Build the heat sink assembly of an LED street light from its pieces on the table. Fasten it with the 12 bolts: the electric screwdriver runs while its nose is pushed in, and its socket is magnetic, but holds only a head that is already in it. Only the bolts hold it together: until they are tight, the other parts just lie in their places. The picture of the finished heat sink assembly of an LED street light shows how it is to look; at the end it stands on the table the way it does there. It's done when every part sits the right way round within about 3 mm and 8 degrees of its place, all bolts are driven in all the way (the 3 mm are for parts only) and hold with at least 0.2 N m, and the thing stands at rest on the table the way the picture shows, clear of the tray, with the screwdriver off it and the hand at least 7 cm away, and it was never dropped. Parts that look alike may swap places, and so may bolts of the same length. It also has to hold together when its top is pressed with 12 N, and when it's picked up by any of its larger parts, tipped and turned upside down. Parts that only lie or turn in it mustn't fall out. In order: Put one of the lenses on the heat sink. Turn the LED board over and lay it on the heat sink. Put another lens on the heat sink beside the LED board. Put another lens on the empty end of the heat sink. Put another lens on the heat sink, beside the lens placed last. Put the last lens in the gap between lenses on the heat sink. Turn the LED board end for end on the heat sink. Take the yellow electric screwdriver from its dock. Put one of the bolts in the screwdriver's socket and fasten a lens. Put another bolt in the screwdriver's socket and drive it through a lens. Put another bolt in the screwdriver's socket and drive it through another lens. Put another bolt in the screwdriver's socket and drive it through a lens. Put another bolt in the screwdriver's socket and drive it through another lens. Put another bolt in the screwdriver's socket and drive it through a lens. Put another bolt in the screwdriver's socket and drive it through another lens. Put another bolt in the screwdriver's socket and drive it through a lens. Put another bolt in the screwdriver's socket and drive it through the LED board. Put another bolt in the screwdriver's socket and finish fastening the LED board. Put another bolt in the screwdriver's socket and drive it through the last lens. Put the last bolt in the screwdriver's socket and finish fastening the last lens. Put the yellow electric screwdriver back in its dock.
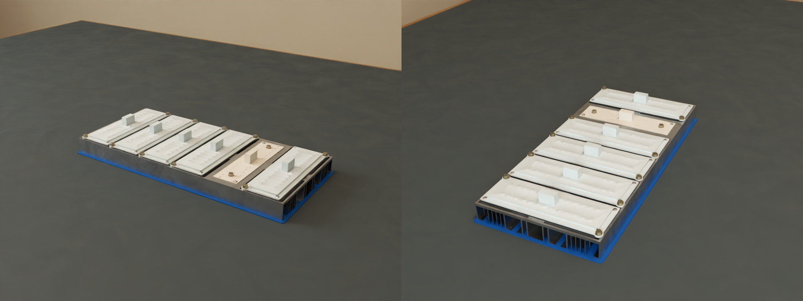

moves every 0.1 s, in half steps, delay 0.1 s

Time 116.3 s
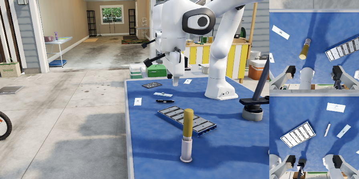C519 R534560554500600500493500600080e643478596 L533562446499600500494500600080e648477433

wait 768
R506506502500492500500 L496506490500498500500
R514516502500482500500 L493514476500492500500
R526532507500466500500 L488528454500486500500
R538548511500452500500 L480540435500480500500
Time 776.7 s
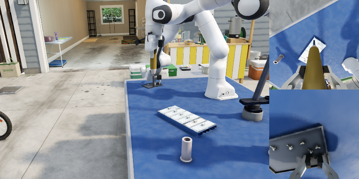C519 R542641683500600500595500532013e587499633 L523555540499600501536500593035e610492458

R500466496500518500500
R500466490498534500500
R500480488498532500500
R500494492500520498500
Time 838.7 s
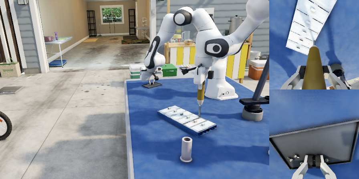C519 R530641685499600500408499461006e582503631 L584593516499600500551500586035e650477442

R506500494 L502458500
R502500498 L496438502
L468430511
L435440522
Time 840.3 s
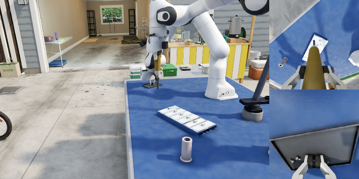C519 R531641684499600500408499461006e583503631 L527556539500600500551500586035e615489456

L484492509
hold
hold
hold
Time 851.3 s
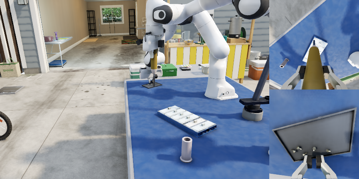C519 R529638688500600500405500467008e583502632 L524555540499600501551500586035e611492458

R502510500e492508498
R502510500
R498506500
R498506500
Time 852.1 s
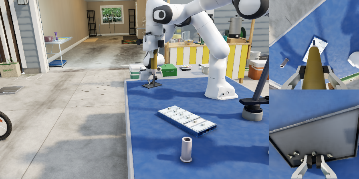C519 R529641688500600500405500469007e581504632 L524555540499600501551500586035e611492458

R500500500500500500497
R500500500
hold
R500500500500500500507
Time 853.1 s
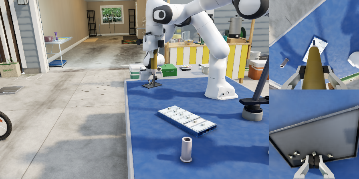C519 R529641688500600500405500469002e581504632 L524555540499600501551500586035e611492458

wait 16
R500498500
R500488500
R500472500
R500452500496500500500
R498436498490502500500
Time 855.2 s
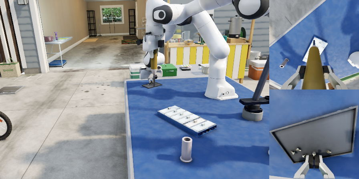C519 R529637688500600500405500469002e583503631 L524555540499600501551500586035e611492458

R496420486480504497500
R497412466468506497500
R496426436466506497500
R497452408468506495500
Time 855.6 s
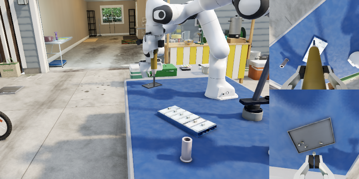C519 R529621683500599484404496472002e592494630 L524555540499600501551500586035e611492458

R496476392470504495500
R496484392470504495500 L500498500
R496490390470504495500
R494490388470504495500e507492480
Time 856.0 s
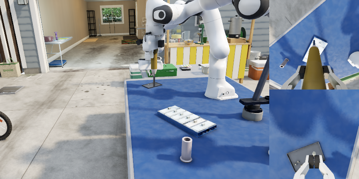C519 R528615661502593463403494477002e599489627 L524555541499600501551500586035e611492458

R496490386470504495500
R498490386470506495500
R498490388470506495500
R498490388470504495500
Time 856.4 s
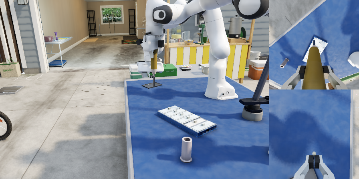C519 R527613637503583445402492483002e600487623 L524555540499600501551500586035e611492458

R496490388470504495500
R496492388472504495500
R496492386472504493500
R496490388470502493500
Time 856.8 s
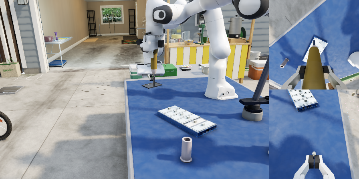C519 R525611613504570429401493487002e600487620 L524555540499600501551500586035e611492458

R494488390470502493500
R494488392470504495500
R496488390470504495500
R500488392470504493500
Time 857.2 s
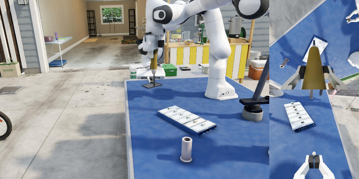C519 R524608590505554416401495490002e597488618 L524555540499600501551500586035e611492458

R500490390470502493500
R498490390472502493500
R497492396474502493500
R497492408478502495500
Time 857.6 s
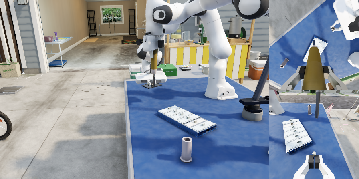C519 R523605564507534406400499493002e592492614 L524555540499600501551500586035e611492458

R496496432484502495500
R498498454488502498500
R499500478
hold
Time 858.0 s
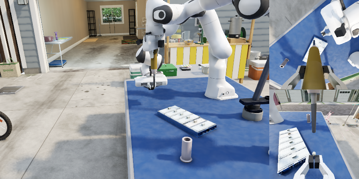C519 R523605554506525403400500494002e589494612 L524555540499600501551500586035e611492458

R498500500
hold
hold
R500500500
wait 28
L500496500500498500500
L500496504500492500500
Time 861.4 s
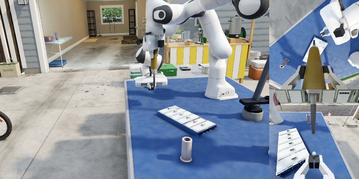C519 R523605554506525403400500494002e589494612 L524555540499600501551500586035e611492458

L498496510500484500500
L495496522500472500500
L495492530500458500500
L495492536500448500500
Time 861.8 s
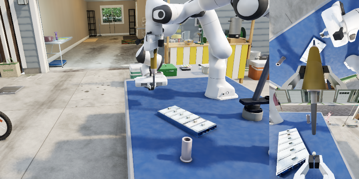C519 R523605553506525403400500494002e589494612 L523555543499600501540500592035e610493459

L493492540500444500500
L493494534500452500500
L495494526500466500500
L495492516500480502500
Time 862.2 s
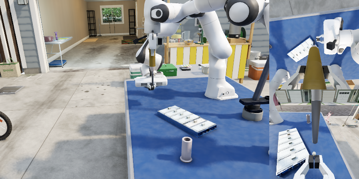C519 R523605553506525403400500494002e589494612 L522554550500600500501500600035e607498465

L498496512
hold
L500500502
hold
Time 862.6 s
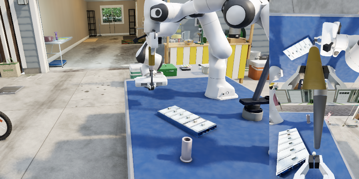C519 R523605554506525403400500494002e589494612 L522553553499600500493500600035e606500467

hold
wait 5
L500496500500498500500
hold
L500498500
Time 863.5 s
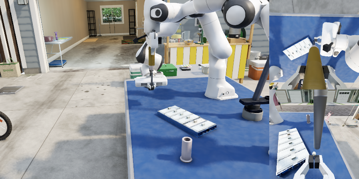C519 R523605553506525403400500494002e589494612 L522553553499600500492500600035e606500467

hold
hold
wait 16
L504506500
L508512502
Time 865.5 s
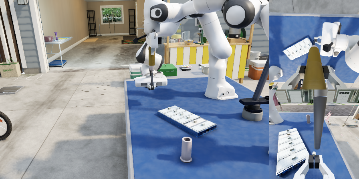C519 R523605553506525403400500494002e589494612 L522553553499600500492500600035e606500467

L506516502
L502514500
L500510500
L500506500
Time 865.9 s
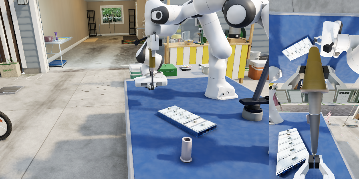C519 R523605553506525403400500494002e589494612 L523557553499600500492500600035e606499467

L500504500
L500504500
R500498500 L500502500
L500502500
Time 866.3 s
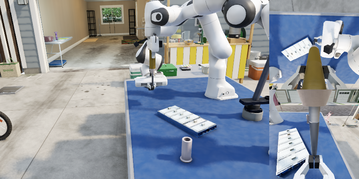C519 R522605553506525403400500494002e589494612 L523558554499600500492500600035e606499467

hold
hold
hold
hold
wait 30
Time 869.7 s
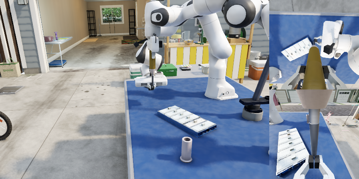C519 R523605553506525403400500494002e589494612 L523558554499600500492500600035e606499467

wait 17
R500500500498500500514
R500500500498500500510
hold
hold
hold
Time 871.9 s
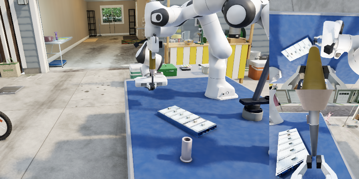C519 R522605553506524403400500494014e589494612 L523559553499600500492500600035e606500467

hold
hold
hold
R500500506
R499496518
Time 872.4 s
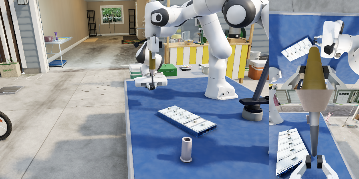C519 R523605554506524403400500494012e589494612 L523559554499600500492500600035e606499467

R501492534502502496500 L500496494
R508490548506504486500 L503492480
R520492561513508472500 L507494464
R534494569519514457500 L520504449
